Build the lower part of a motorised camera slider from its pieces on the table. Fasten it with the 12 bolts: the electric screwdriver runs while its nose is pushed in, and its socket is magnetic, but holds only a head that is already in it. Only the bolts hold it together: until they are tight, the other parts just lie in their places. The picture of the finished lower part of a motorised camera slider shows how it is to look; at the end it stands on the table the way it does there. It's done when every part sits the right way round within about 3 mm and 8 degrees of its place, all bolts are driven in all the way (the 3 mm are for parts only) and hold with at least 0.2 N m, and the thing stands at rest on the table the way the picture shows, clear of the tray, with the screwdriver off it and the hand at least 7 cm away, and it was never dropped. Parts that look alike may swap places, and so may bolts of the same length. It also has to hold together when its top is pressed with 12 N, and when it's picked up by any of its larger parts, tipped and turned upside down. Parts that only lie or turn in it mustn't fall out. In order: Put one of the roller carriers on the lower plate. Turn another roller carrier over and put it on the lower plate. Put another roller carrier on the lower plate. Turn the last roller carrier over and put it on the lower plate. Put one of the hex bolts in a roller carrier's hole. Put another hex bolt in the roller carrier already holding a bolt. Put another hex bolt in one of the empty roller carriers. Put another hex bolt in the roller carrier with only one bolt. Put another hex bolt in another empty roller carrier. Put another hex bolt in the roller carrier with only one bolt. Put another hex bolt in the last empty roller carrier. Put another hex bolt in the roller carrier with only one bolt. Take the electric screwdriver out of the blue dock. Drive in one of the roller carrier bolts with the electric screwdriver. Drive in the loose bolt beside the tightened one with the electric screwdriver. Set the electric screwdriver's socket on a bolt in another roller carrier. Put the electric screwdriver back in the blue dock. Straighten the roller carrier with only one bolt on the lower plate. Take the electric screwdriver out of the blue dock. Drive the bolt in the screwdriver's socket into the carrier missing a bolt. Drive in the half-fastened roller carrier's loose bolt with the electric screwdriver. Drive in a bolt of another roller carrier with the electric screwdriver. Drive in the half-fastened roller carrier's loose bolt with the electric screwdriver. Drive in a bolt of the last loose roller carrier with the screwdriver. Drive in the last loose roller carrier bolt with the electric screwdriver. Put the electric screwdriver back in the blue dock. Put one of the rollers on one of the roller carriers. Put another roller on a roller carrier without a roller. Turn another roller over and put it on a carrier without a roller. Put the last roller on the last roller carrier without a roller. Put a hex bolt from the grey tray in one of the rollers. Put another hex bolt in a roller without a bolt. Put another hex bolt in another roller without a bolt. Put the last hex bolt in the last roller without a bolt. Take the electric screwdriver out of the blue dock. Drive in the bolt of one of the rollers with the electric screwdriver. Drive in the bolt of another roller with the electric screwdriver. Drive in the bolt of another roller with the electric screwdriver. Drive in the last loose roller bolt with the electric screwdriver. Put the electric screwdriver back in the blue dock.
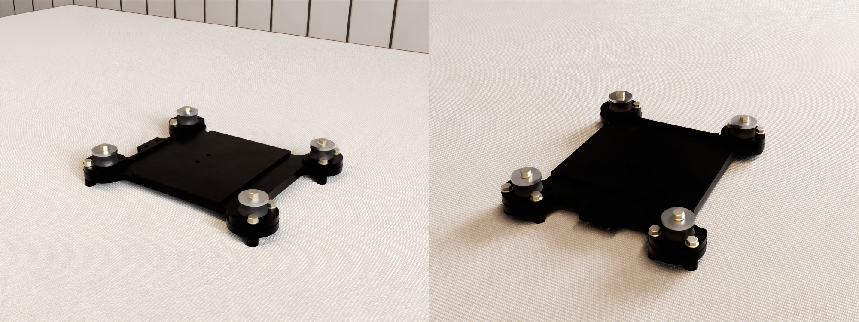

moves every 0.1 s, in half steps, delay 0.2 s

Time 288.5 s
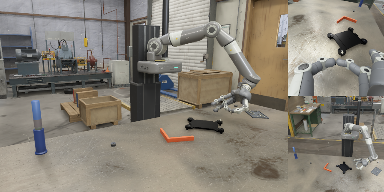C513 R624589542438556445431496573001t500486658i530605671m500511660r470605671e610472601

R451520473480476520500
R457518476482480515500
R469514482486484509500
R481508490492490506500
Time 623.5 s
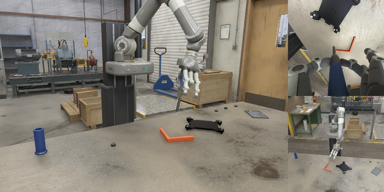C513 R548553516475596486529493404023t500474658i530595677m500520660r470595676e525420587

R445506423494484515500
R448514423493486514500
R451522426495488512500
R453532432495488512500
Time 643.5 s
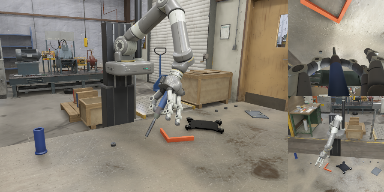C513 R515568472458585469557498418023t500474657i530595677m500520660r470595676e533440562

R405474486505530488500
R403474488504530486500
R405476486502530487500
R403476488504530489500
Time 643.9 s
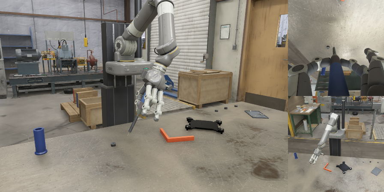C513 R494563469460590481538497408023t500474657i530595677m500520660r470595676e521434555

R405474486502530487500
R402476486501530489500
R402476486501530489500
R405476486500528487500
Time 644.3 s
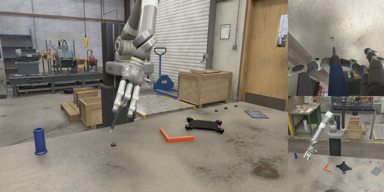C513 R470557466466594492513497401023t500474657i530595677m500520660r470595676e503429547

R403474488498528488500
R402476489498530488500
R403476488498530488500
R403476488495530488500
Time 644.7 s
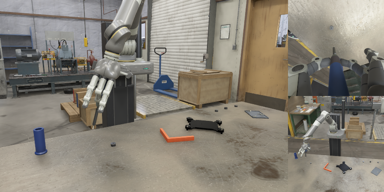C513 R448552464474596499489496401023t500474657i530595677m500520660r470595676e488428542

R402476489495528488500
R402476489495528488500
R402478489494530490500
R404478489494530490500
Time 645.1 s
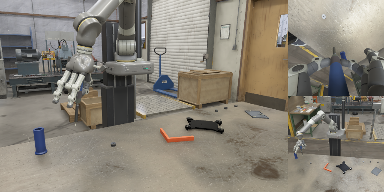C513 R429548461482598501470495405023t500474657i530595677m500520660r470595676e478429540

R403478490494528490500
R403478490492528491500
R406478491491528492500
R416478490491526492500
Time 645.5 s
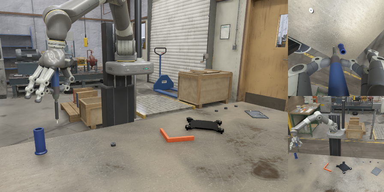C513 R405543459491600500446494416022t500474657i530595677m500520660r470595676e461434535

R427482491492522494500
R451488494495514497500
R475492498497508500500
R492494499
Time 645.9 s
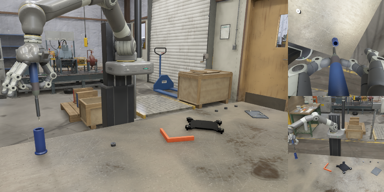C513 R390540457495600496433493426022t500474657i530595677m500520660r470595676e452438534

hold
hold
hold
hold
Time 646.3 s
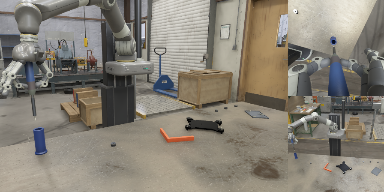C513 R388539457495600495431493428022t500474657i530595677m500520660r470595676e450439534

hold
hold
hold
hold
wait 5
